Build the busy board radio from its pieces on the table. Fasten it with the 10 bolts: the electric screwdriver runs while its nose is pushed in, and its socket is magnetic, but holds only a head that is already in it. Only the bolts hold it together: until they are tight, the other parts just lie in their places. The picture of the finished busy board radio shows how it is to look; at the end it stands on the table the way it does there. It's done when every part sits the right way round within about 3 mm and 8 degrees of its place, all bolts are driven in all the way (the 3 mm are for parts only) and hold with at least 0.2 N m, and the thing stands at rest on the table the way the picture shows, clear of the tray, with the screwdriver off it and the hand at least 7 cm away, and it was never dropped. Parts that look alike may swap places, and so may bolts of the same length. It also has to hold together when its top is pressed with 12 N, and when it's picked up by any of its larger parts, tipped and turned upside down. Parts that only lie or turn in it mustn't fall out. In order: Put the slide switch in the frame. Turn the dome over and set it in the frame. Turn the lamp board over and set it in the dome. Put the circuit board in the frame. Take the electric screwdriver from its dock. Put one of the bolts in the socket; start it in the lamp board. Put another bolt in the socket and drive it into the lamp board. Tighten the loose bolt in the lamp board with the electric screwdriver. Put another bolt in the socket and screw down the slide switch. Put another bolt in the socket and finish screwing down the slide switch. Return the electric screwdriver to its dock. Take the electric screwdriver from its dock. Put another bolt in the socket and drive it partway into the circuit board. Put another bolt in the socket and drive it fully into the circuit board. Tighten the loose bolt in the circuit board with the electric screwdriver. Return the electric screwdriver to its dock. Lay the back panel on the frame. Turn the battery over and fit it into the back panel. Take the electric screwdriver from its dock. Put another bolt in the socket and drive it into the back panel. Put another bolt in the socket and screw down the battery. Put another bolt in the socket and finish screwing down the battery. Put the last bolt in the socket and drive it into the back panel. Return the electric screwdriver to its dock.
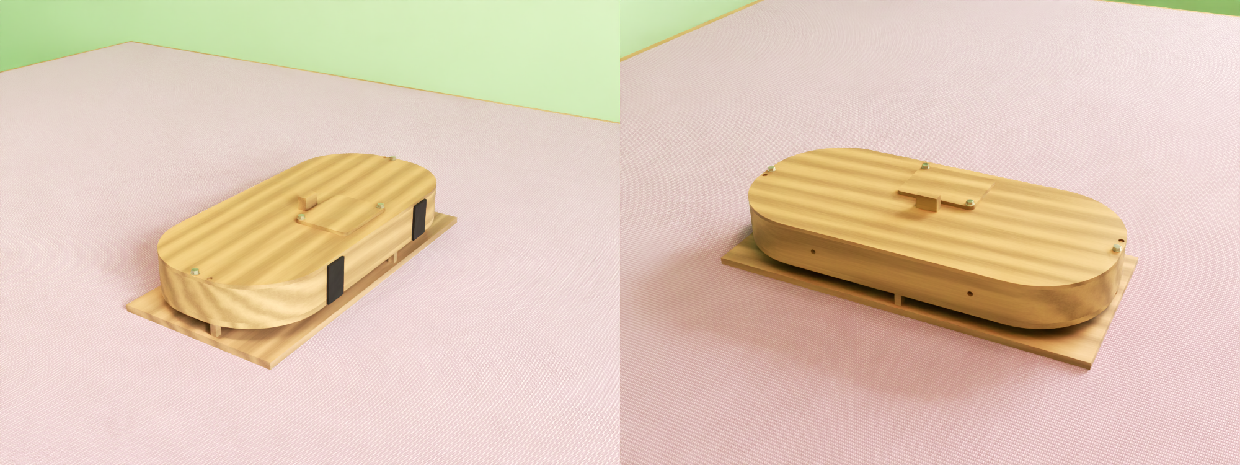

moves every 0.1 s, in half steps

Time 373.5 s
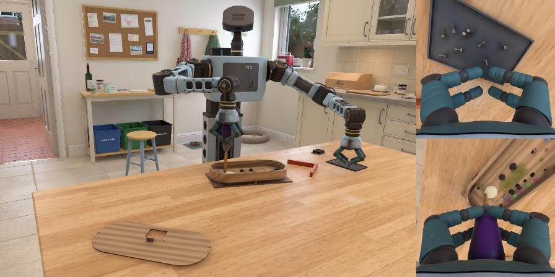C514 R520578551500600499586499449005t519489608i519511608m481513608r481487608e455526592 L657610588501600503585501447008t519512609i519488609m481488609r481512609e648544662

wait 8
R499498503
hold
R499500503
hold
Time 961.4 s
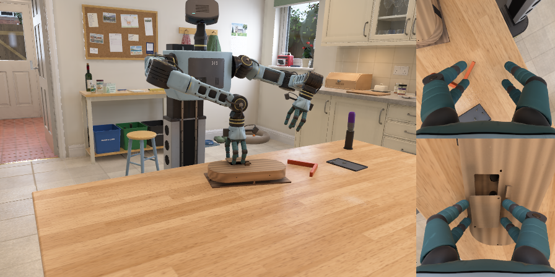C514 R530596558501600500524500403056t519464631i519536631m481536631r481464631e458514549 L599573612465594499498500600063t518539631i519461631m481461631r481539631e609528688

R498470501t500505500i500495500m500495500r500505500 Le501506497
R498474501t500505500i500495500m500495500r500505500e500482500
R497482502t500505500i500495500m500495500r500505500 Le503516496
R497484499t500502500i500497500m500497500r500503500e502488499
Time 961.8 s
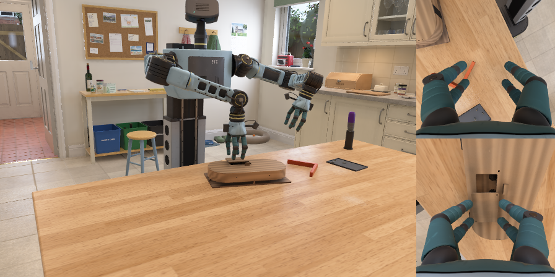C514 R530591558501600500524500403042t519472631i519529631m481529631r481470631e457511549 L599573612465594499498500600063t518539631i519461631m481461631r481539631e609527689

Rt500506499i500490498m500490498r500510498
R498494501t500511497i500483495m500483495r500517495
Rt500501500i500499500m500499500r500501500
R498498501t500497501
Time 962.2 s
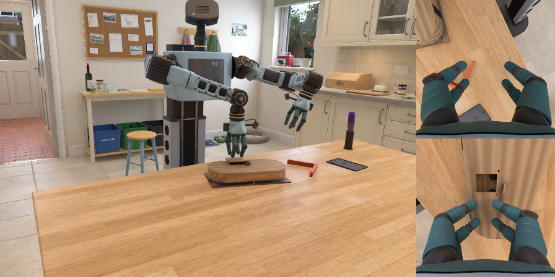C514 R530590558501600500524500403026t519478630i519520629m481520629r481480629e457511549 L599572612465594499498500600063t518539631i519461631m481461631r481539631e609529688

hold
Ri500505501
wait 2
R497500502
R497504502
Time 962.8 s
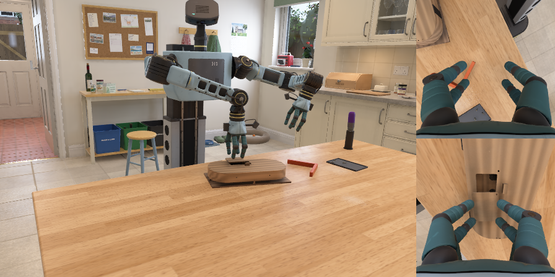C514 R530590558501600500524500403037t519473631i519527631m481526631r481473631e457511549 L599572612465594499498500600063t518539631i519461631m481461631r481539631e609529688

R496506500
R497508499
R497506499
R498504501
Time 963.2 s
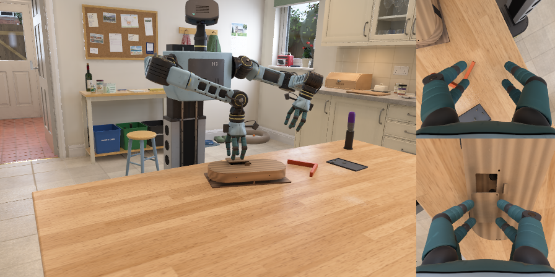C514 R530592558501600500524500403037t519473631i519527631m481526631r481473631e457511549 L599572612465594499498500600063t518539631i519461631m481461631r481539631e609529688

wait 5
R498500501
R498502501
R498504501
R497506499
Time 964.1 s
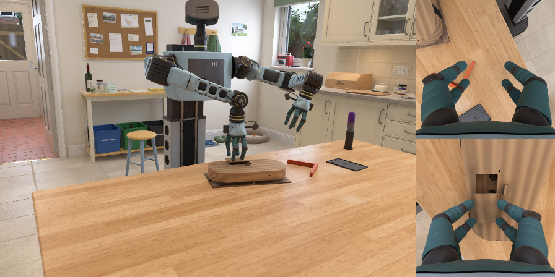C514 R530592558501600500524500403037t519473631i519527631m481526631r481473631e458512549 L599572612465594499498500600063t518539631i519461631m481461631r481539631e609529688

R497508499500498500500
R497508499
R498508501
R497508502
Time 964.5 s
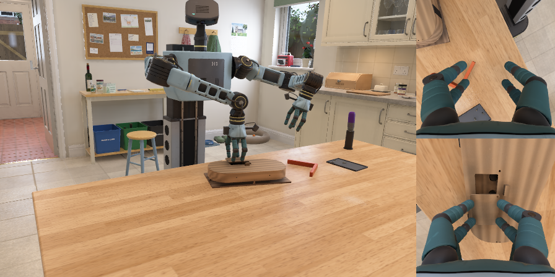C514 R530594558501600500525500403037t519473631i519527631m481526631r481473631e458512549 L599572612465594499498500600063t518539631i519461631m481461631r481539631e609529688

R497508502
R498498501
Rt500499500
Rr500499500
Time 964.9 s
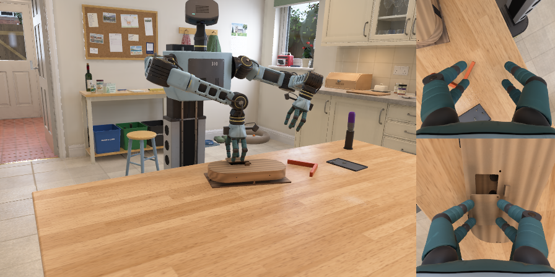C514 R531594558501600500525500403037t519473631i519527631m481527631r481474631e458513549 L599573612465594499498500600063t518539631i519461631m481461631r481539631e609529688

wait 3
R496500500
R496502500
R497504499
R497506499
